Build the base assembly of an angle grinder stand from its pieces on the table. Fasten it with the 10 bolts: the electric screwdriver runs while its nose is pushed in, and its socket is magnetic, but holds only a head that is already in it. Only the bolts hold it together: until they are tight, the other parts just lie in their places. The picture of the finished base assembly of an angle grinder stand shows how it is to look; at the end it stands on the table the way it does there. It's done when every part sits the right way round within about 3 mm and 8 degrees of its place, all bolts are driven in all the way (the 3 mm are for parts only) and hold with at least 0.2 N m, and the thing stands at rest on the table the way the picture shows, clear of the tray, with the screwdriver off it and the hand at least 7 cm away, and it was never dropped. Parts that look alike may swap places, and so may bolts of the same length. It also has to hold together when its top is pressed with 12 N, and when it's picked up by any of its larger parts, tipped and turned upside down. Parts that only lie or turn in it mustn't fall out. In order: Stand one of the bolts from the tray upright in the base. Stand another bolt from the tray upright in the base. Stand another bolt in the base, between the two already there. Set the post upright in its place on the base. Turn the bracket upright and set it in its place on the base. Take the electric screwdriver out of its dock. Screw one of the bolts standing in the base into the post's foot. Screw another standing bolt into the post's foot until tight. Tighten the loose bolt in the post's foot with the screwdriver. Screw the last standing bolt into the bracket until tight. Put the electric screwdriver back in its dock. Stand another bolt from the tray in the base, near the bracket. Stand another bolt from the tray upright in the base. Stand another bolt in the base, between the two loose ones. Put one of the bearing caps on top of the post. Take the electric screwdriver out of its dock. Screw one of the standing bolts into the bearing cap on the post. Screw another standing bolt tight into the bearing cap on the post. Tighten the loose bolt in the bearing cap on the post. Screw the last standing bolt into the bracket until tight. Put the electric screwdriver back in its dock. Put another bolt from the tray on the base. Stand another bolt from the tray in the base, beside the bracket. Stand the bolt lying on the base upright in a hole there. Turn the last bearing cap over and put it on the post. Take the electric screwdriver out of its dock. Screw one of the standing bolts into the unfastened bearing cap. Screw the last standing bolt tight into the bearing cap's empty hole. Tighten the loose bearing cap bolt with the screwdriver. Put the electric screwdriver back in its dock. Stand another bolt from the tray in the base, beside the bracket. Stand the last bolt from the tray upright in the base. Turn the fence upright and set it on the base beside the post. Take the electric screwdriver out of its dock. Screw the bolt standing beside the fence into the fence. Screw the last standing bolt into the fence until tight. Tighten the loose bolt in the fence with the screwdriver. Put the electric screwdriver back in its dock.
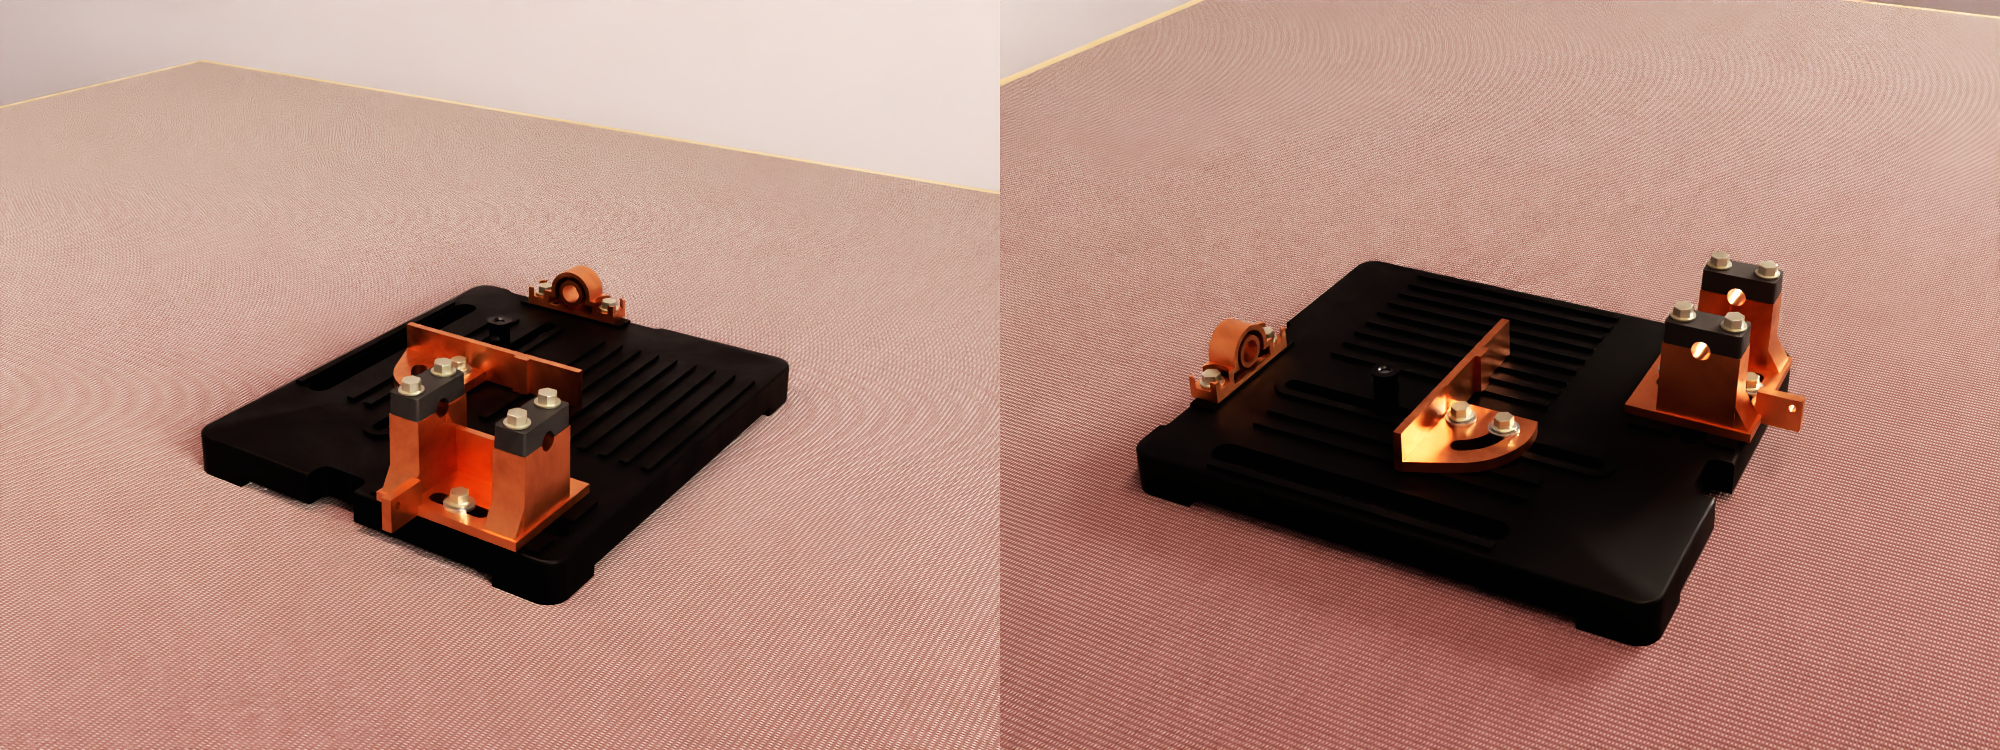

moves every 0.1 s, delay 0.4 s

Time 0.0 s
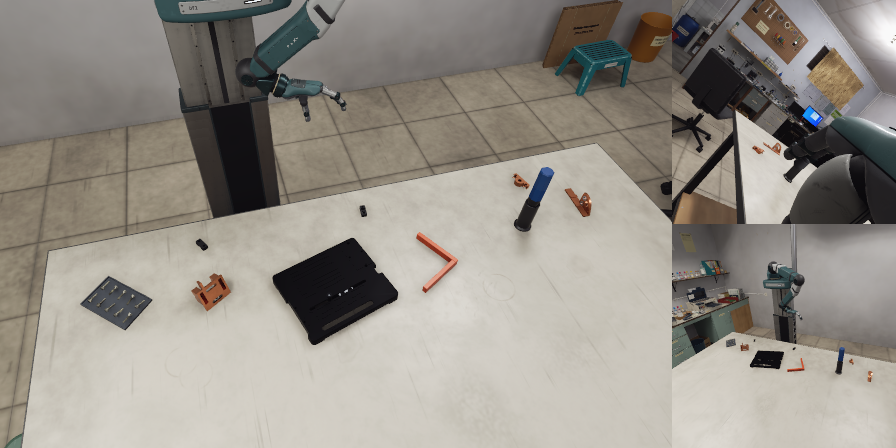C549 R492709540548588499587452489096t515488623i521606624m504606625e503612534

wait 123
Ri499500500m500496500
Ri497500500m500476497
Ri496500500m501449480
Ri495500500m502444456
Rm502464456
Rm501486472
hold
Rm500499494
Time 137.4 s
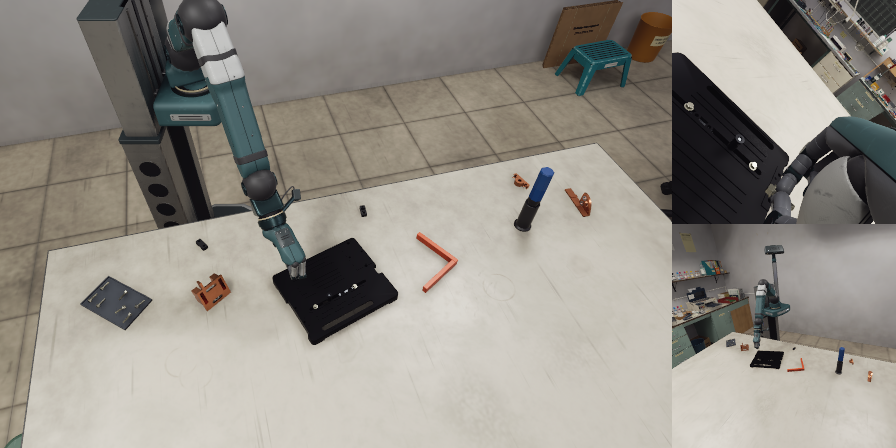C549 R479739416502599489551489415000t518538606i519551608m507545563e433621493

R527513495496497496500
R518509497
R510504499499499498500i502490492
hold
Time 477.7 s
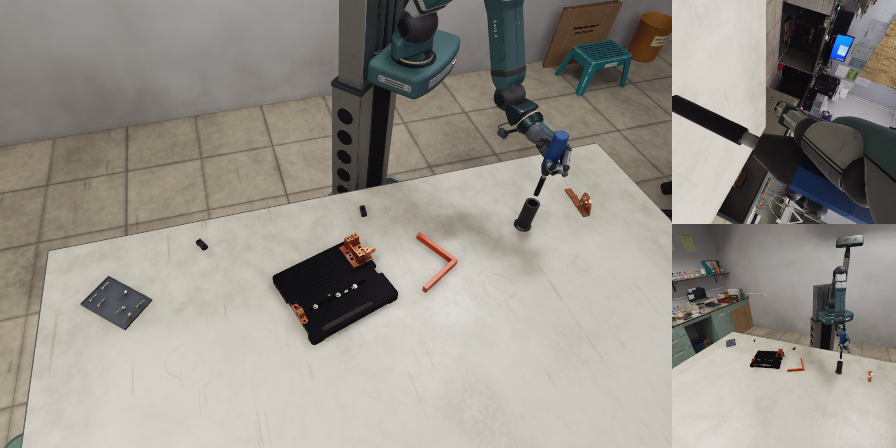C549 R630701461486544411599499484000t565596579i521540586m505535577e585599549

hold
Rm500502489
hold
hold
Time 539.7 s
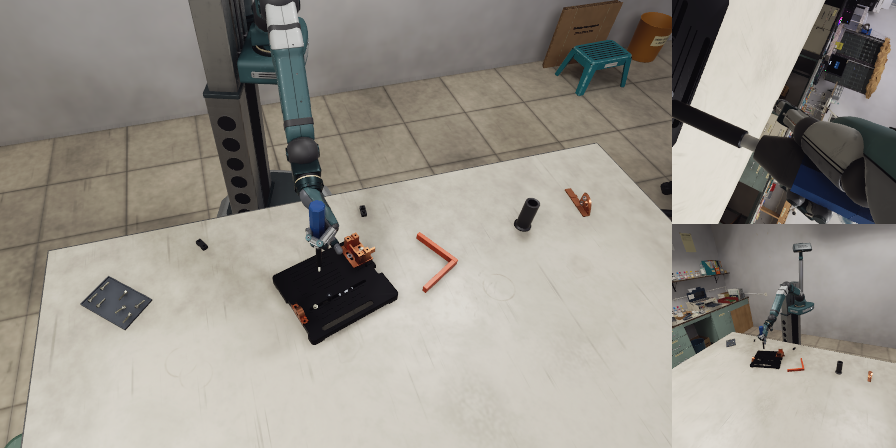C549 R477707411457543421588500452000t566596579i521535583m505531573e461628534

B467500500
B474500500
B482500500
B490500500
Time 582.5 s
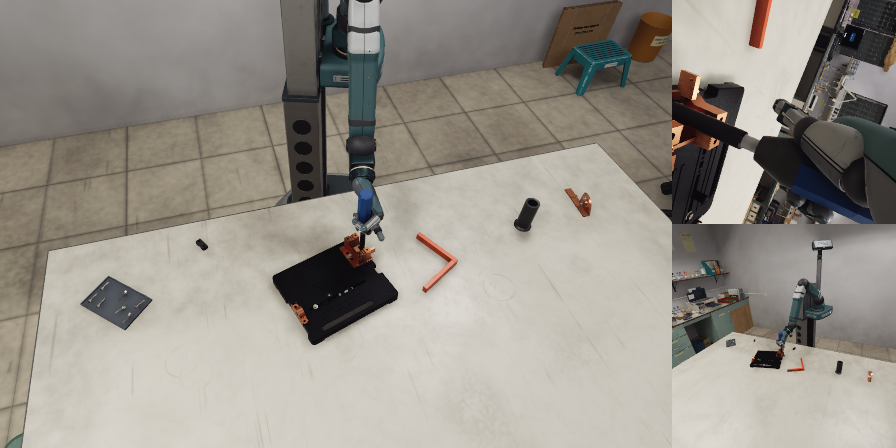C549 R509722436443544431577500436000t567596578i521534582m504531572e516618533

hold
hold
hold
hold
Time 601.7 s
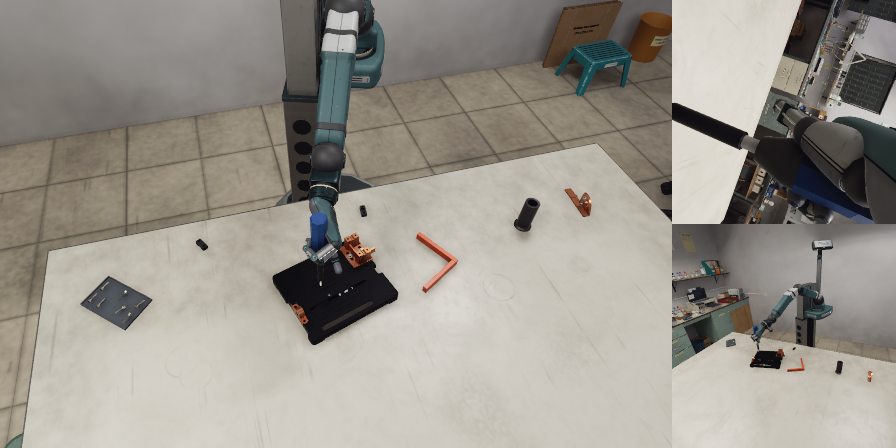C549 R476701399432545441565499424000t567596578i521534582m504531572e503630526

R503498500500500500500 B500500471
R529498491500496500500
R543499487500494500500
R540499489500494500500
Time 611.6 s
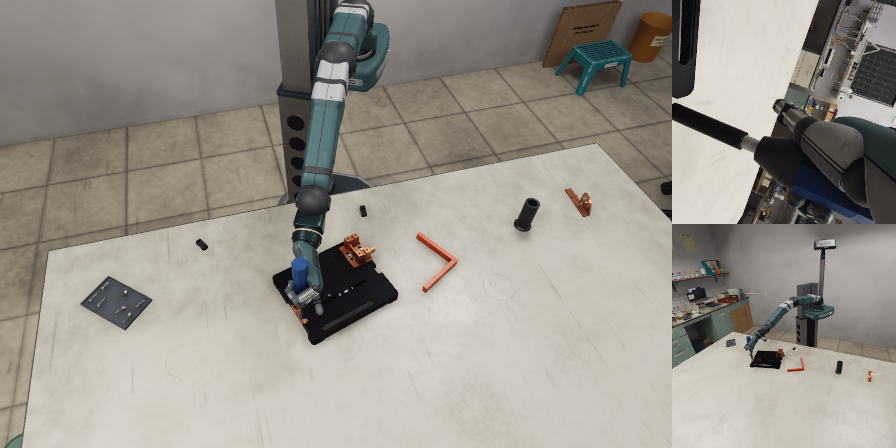C549 R471721386432545443564500423000t567596578i521534582m504531572e501656516

hold
hold
hold
hold
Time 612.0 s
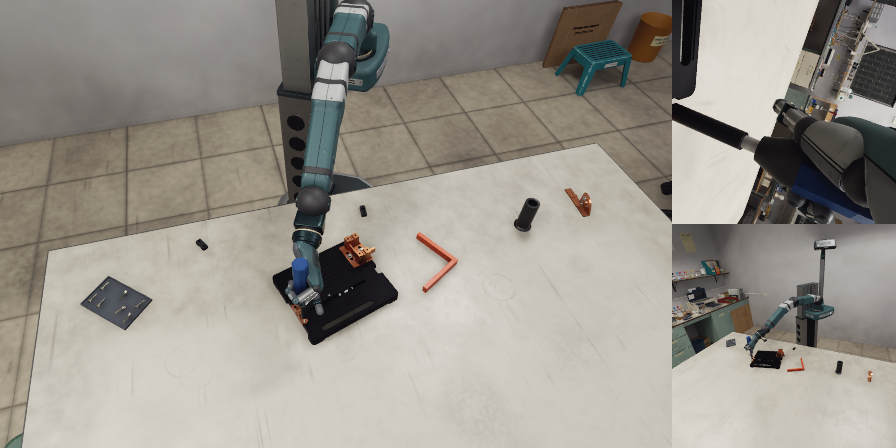C549 R472721386432546443564499423000t567596578i521534582m504531572e501656516

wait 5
R500501500
hold
hold
hold
Ri501500489
hold
hold
hold
hold
R500500501
R500498501
R500496500
hold
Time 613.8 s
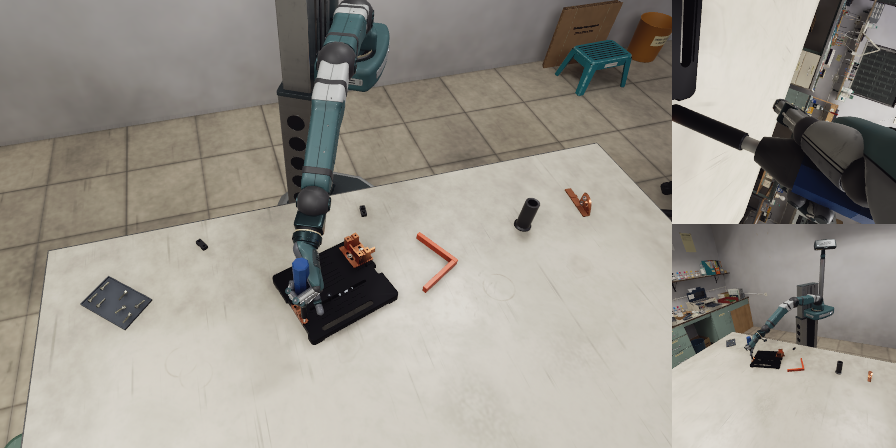C549 R472721386432546443564500424000t567596578i521534582m504531572e501656516

hold
hold
hold
hold
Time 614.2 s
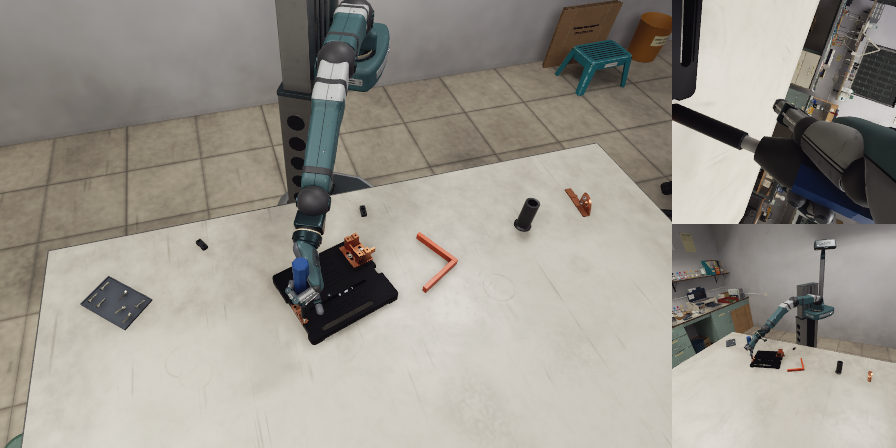C549 R472721386432546443564500424000t567596578i521534582m504531572e501656516

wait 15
R501499501
R501500501
R501501501
R501502500
R501502500
hold
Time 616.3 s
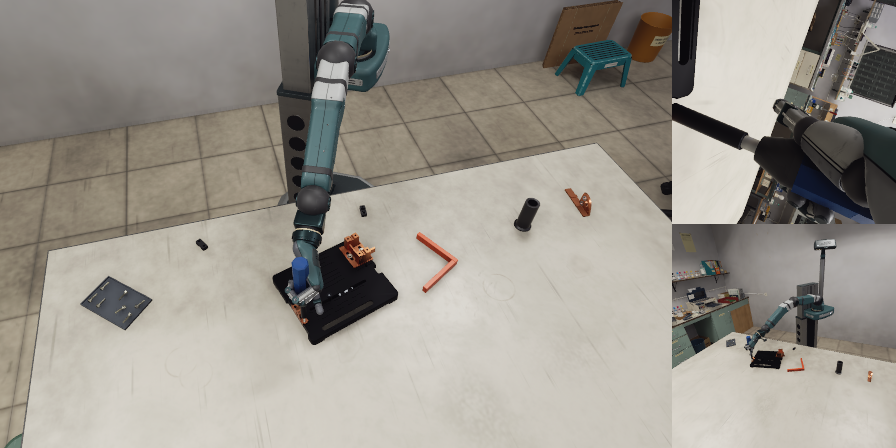C549 R472721386432546443564500424000t567596578i521534582m504531572e501656516

hold
hold
hold
hold
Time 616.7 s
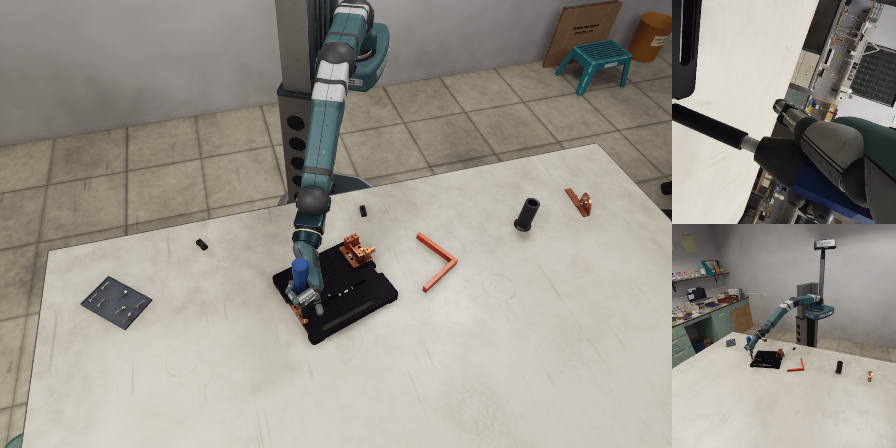C549 R472721386432546443564500424000t567596578i521534582m504531572e501656516

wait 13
R500499500
R500497500
R500496500
hold
hold
hold
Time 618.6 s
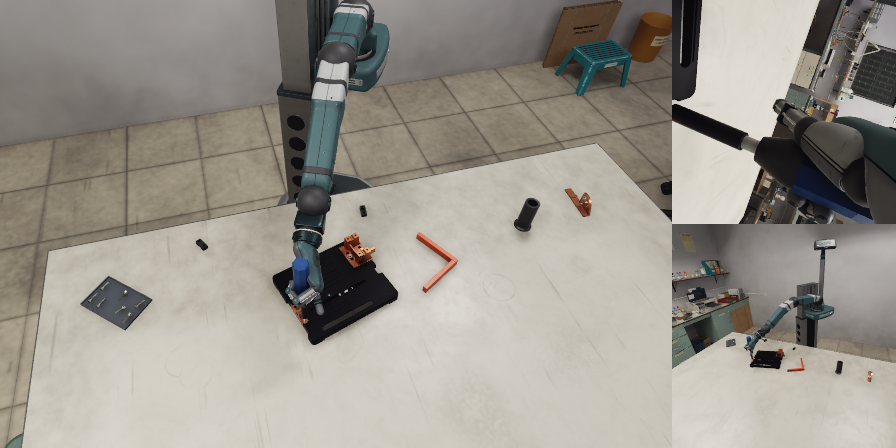C549 R472721386432546443564500424000t567596578i521534582m504531572e501656516

hold
hold
hold
hold
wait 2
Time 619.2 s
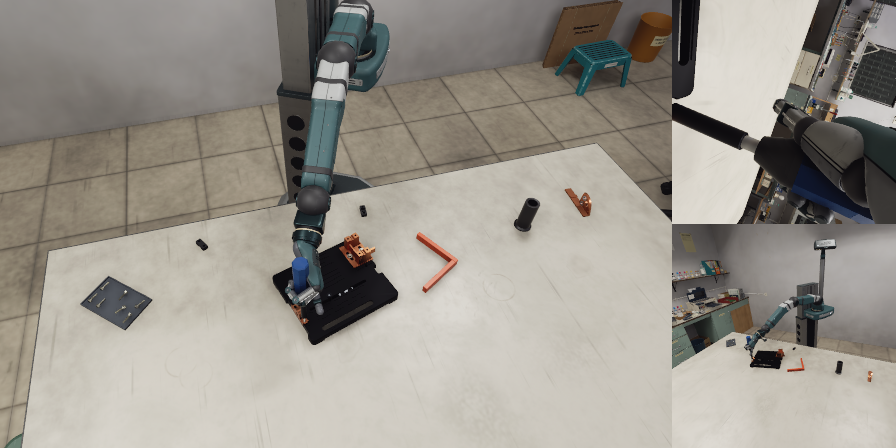C549 R472721386432546442564500424000t567596578i521534582m504531572e501656516

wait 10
R501499501
R501500501
hold
R500500500
R500500500
hold
R501500501
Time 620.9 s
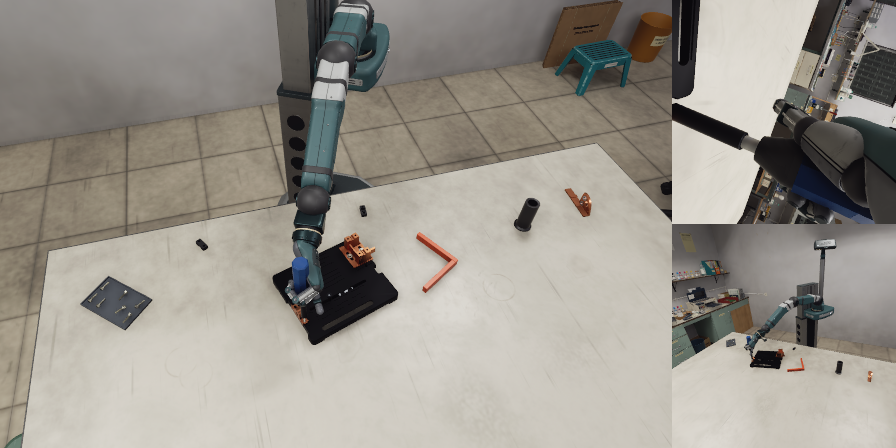C549 R472721386432546442564500424000t567596578i521534582m504531572e501656516

hold
hold
R501500501
R501501501
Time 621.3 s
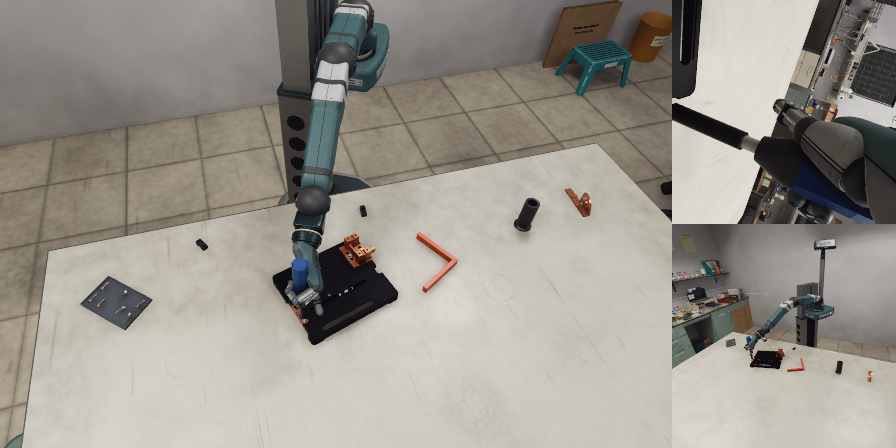C549 R471721386432546443564500423000t567596578i521534582m504531572e501656516

hold
hold
hold
hold
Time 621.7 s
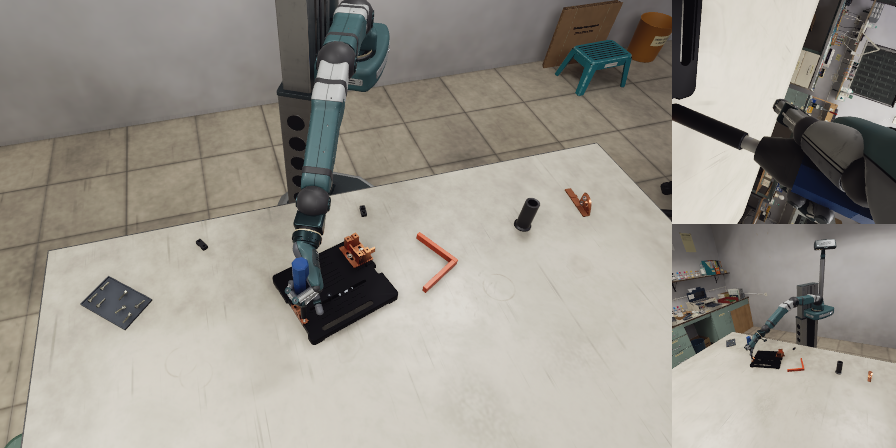C549 R472721386432546443564500423000t567596578i521534582m504531572e501656516

hold
hold
hold
hold
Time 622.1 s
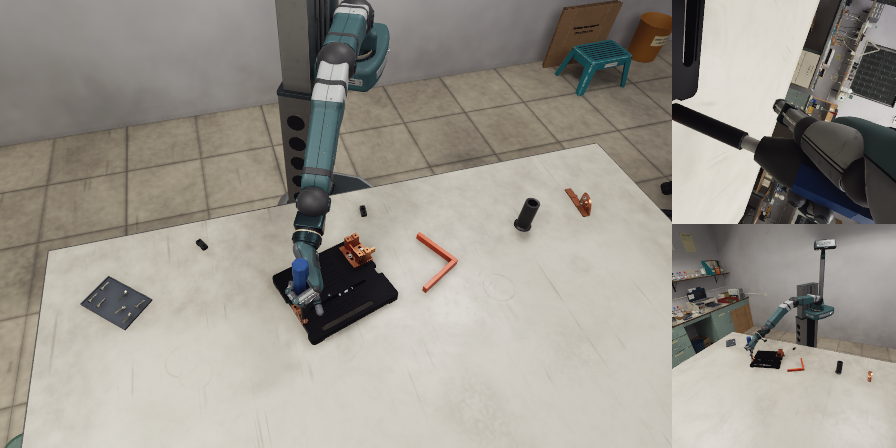C549 R472722386432545442564500423000t567596578i521534582m504531572e501656516

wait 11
R501500501
R501501501
R501502500
R501502500
R502502500
hold
R501500500
hold
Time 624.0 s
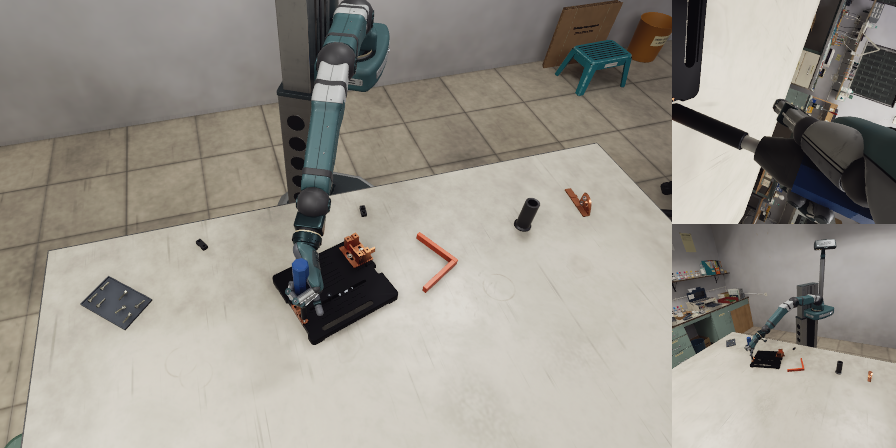C549 R472723386432546443564500423000t567596578i521534582m504531572e501657516

R501499501
R501499502
hold
R501499500
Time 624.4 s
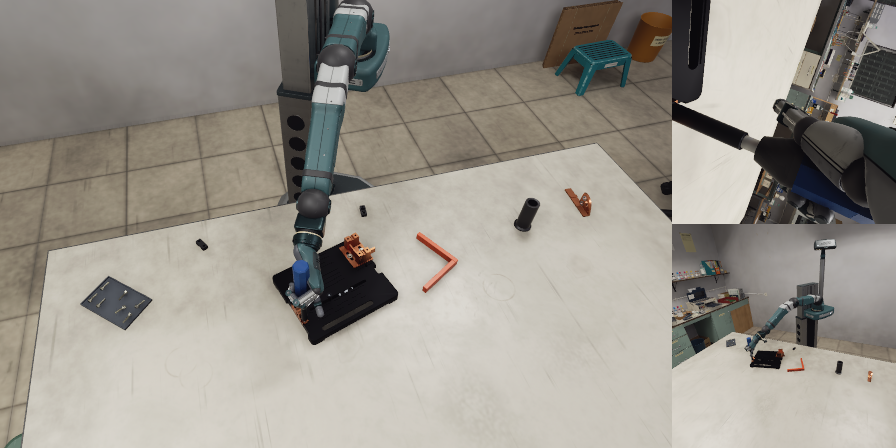C549 R472724386432545442564500424000t567596578i521534582m504531572e501658515

R501500500
R501500500
hold
hold
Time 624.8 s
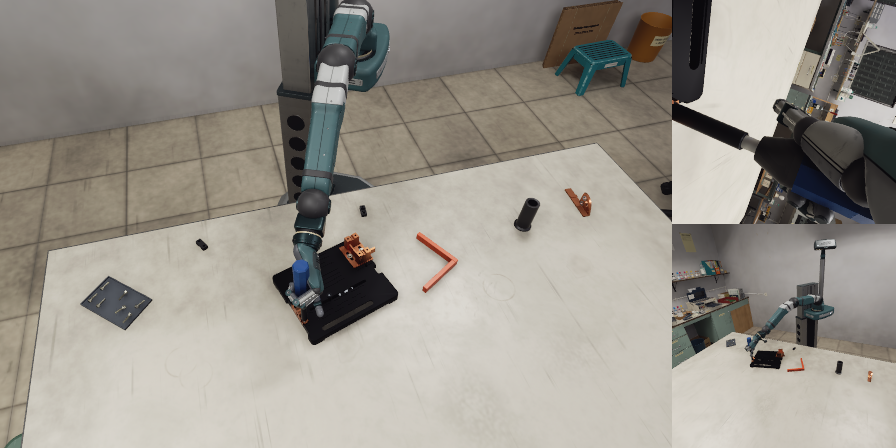C549 R472724386432545442564499424000t567596578i521534582m504531572e501658515

hold
hold
R501500500501500500500
hold
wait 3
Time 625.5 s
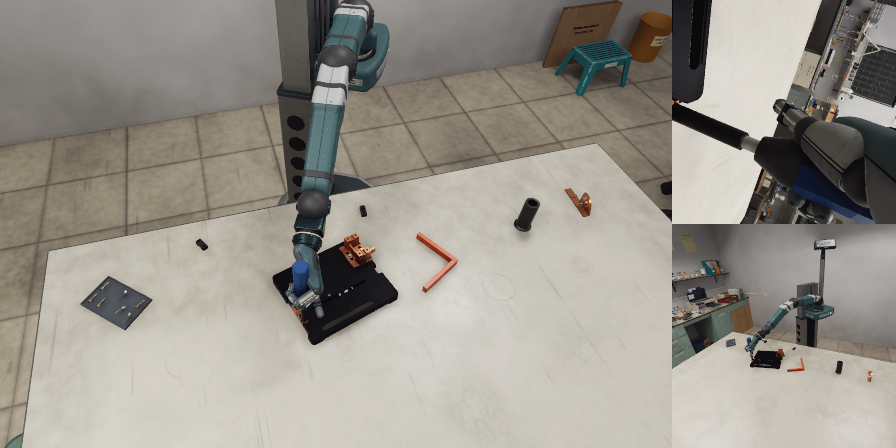C549 R472724386432546443564500424000t567596578i521534582m504531572e501658515

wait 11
R500501501
R499503501
R499504500
R499504500
hold
hold
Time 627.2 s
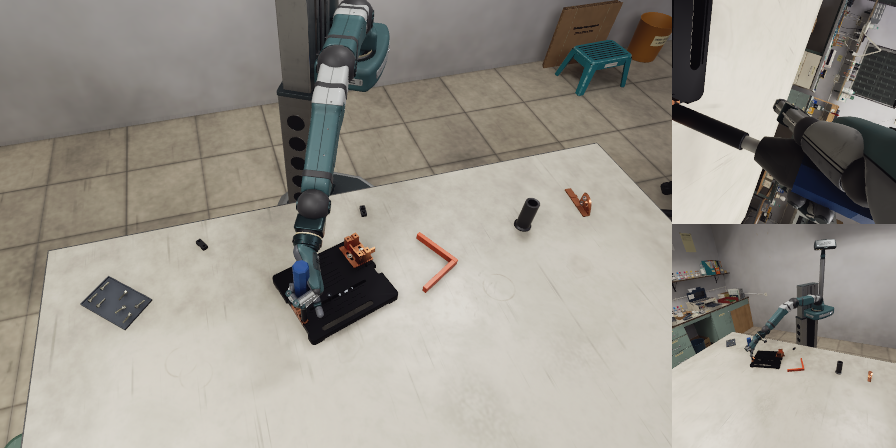C549 R471724386432546443564500423000t566596578i521534582m504531572e501658515

R500503500
R500504500
hold
R500504501
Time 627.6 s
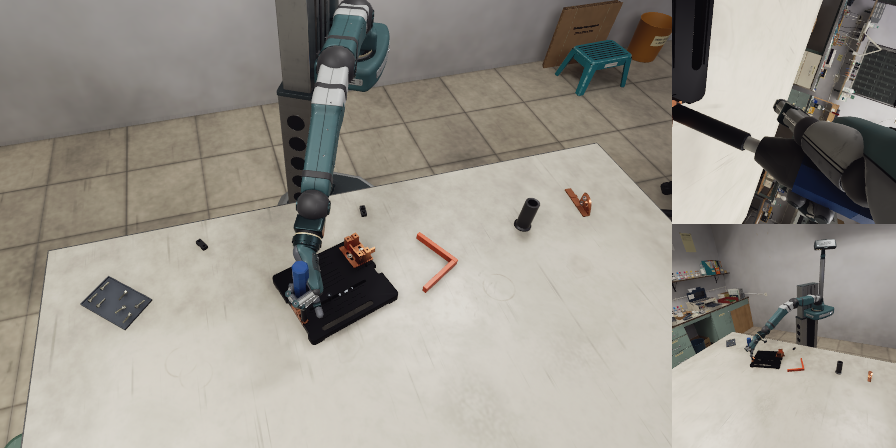C549 R471724386432546443564500423000t566596578i521534582m504531572e500659515

R500504501
hold
hold
R499504501
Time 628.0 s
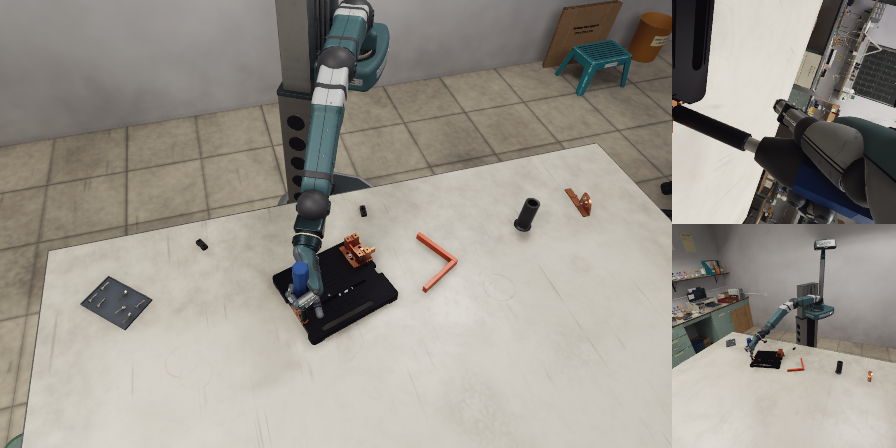C549 R472725386432546443564500423000t566596578i521534582m504531572e500659515

hold
R500504500
R500504500
hold
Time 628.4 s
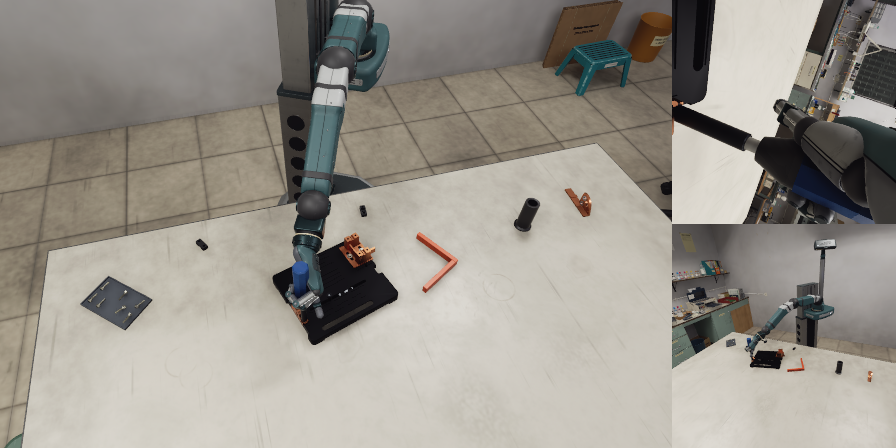C549 R471725386432546443564500423000t566596578i521534582m504531572e500659515

R499504500
hold
hold
hold
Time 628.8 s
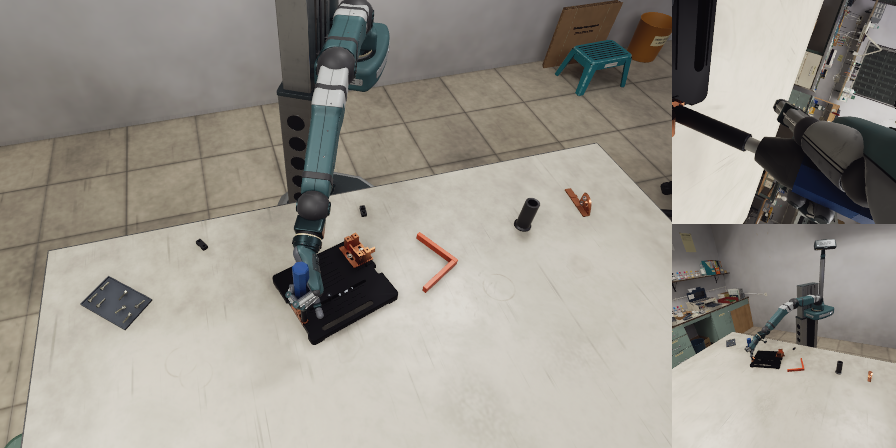C549 R472725386432546443564500423000t566596578i521534582m504531572e500659515

hold
R500504500
hold
R499504501
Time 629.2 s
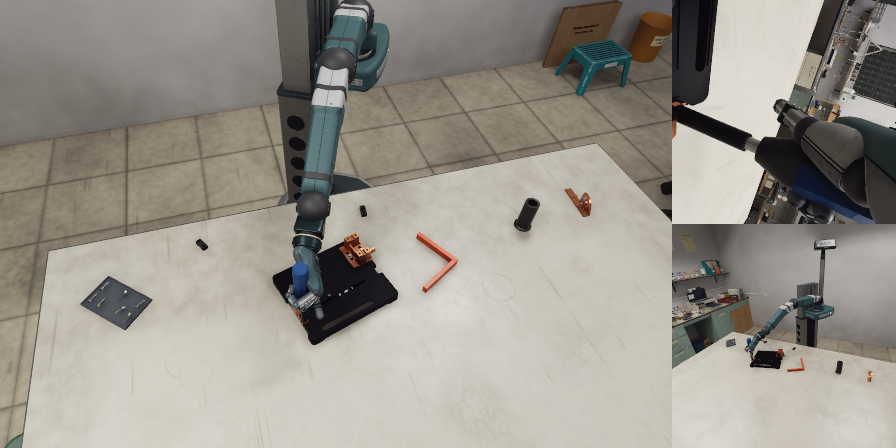C549 R471725386432546443564500423000t566596578i521534582m504531572e500660515

hold
hold
R500503500
hold
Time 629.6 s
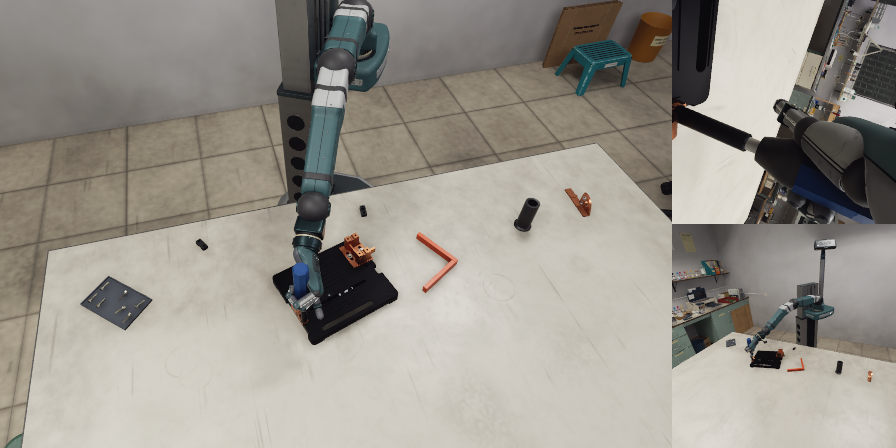C549 R472726386432546443564500423000t566596578i521534582m504531572e500660515

hold
R500504501
hold
R500504500
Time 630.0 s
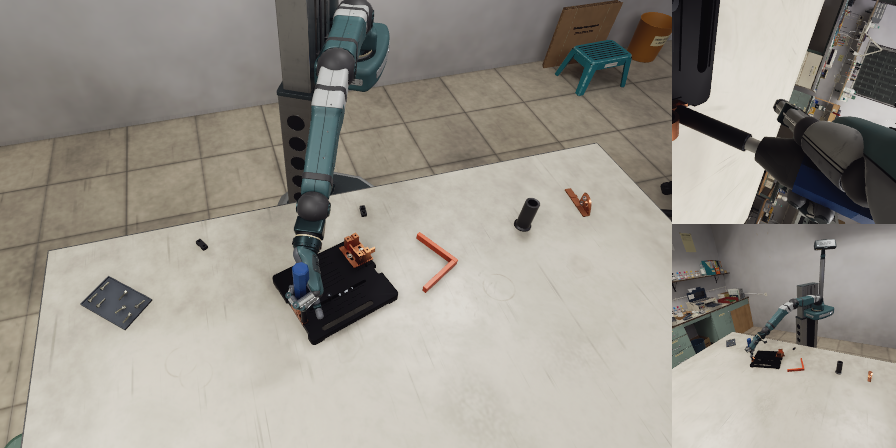C549 R472726386432546443564500423000t566596578i521534582m504531572e500660515

hold
hold
R499503501
hold
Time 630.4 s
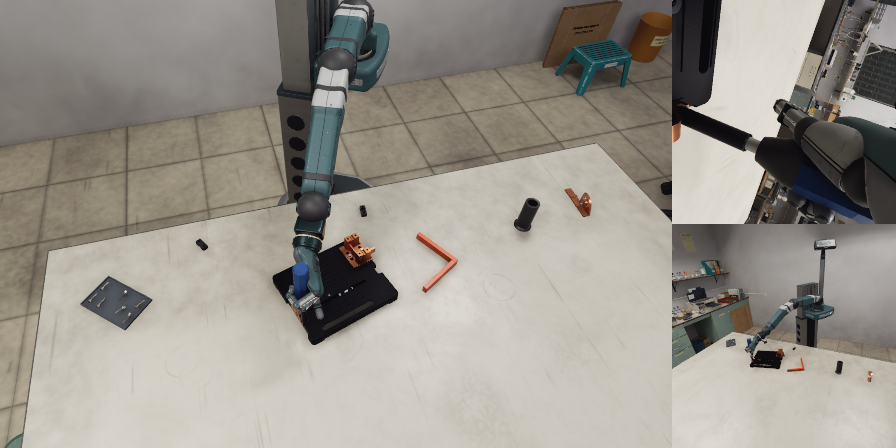C549 R472726386432546443564500423000t566596578i521534582m504531572e500660515

hold
hold
hold
hold
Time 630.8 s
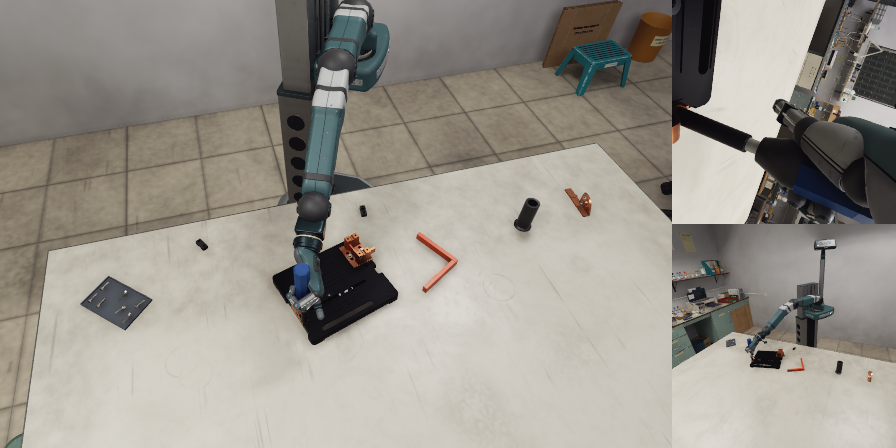C549 R472726386432546443564500423000t567596578i520534582m504531572e501660515

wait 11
R499502500
R499501500
R499498500
R499494500
R499490500
R499483501
R500479502
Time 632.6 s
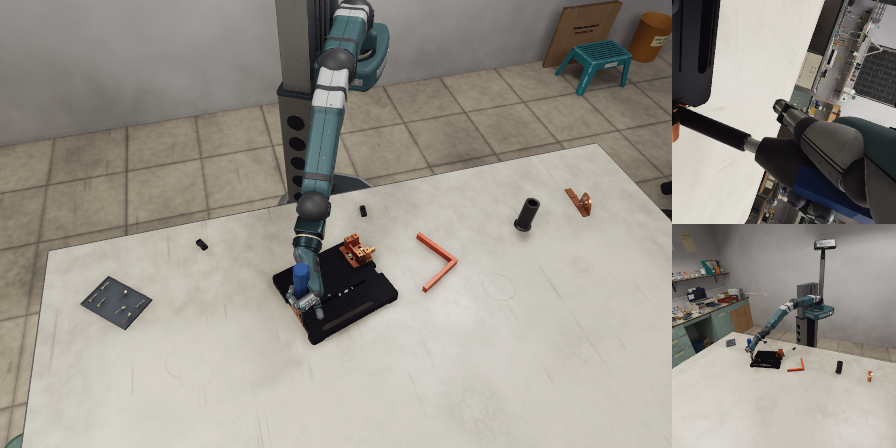C549 R472726386432546443564500423000t567596578i520534582m504531572e501660515

R501483501
R501490499
hold
hold
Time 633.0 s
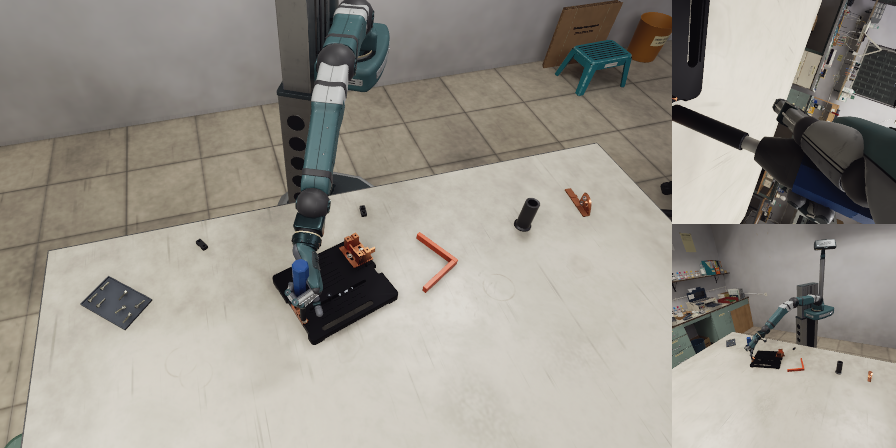C549 R471721386432545443564500423000t567596578i521534582m504531572e500655516

hold
hold
hold
hold
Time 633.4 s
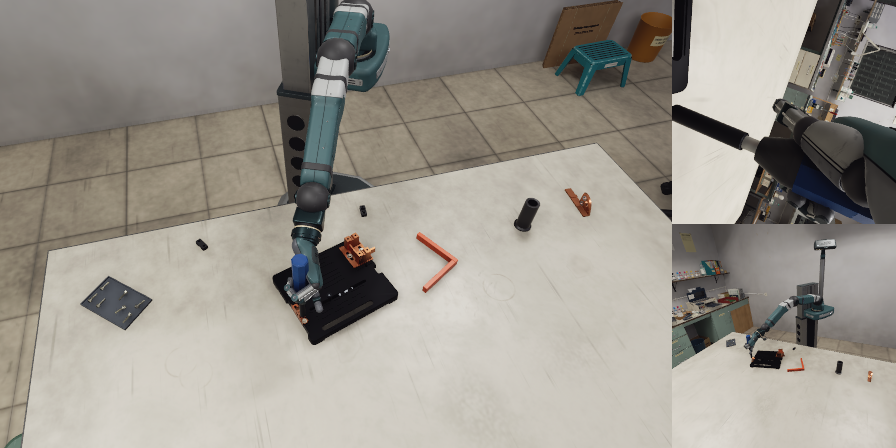C549 R471718386432546443564500424000t567596578i521534582m504531572e501654516

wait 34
R501496501
R501491501
R500482501
R500473501
R505470501
R514475501501498499500
R527483500501497499500
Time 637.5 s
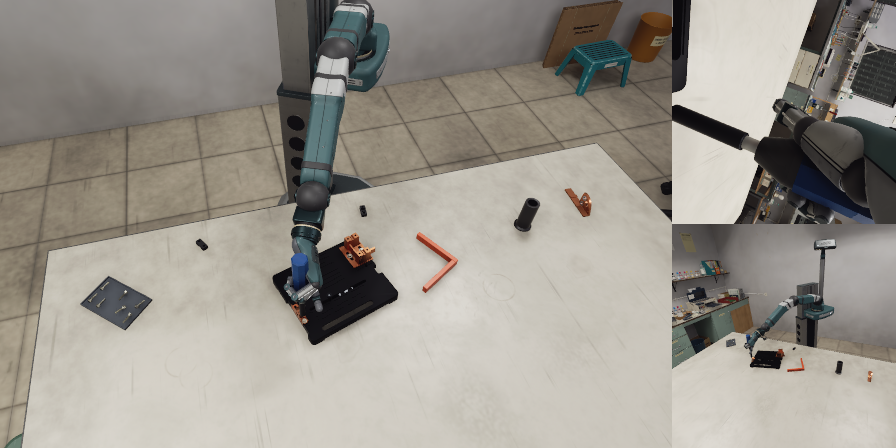C549 R471716386432546443564500424000t567596578i521534582m504531572e501652517

R539491501500495499500
R547496503500494500500
R551499506501493500500
R552498507501493499500
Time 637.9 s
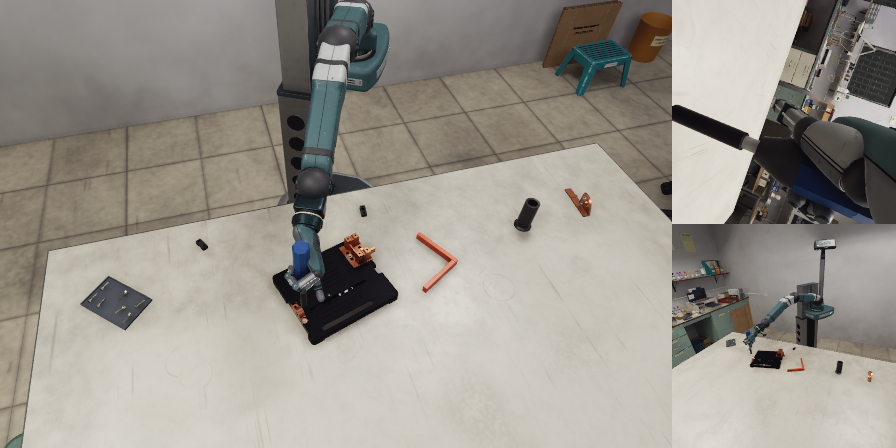C549 R475706386433546442566500425000t567596578i521534582m504531572e503644518

R552499508501493499500
R552498507500493499500
R551501508501493499500
R551500509501493500500
